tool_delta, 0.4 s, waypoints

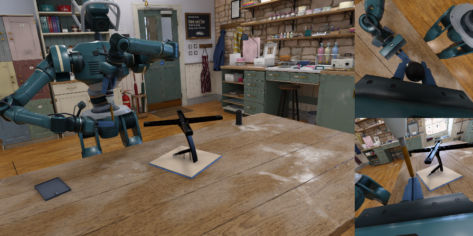R -311 301 1030, 81 21 55, 56 0 -83, 2. L -308 152 1039, -40 90 17, 38 0 92, 34. Base. Camera 515, -2 27 96, 100 6 0

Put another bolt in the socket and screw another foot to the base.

R501500500500500500498 L499496501521500456466 B500500500
